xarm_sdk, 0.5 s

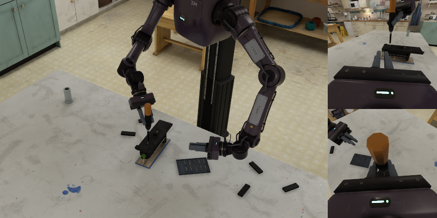R 510 175 233, 20 74 -64, 97 -26 0, 28. L 414 368 167, 63 -77 -10, -77 -63 -10, 10. Base. Camera 1302 1258 1332, -50 -62 -61, -78 62 1
right.set_servo_cartesian([510.0, 174.9, 232.8, 179.9, -49.9, 75.1])
right.set_gripper_position(214)
left.set_servo_cartesian([414.3, 367.9, 167.0, -134.0, -81.9, -96.7])
left.set_gripper_position(77)
base.move(0.0, 0.0, 0.0)

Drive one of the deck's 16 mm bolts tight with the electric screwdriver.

right.set_servo_cartesian([510.0, 173.4, 226.5, 179.9, -49.9, 74.8])
right.set_gripper_position(0)
left.set_servo_cartesian([414.1, 367.5, 167.2, -133.5, -81.8, -97.2])
base.move(0.0, -0.1, 0.0)
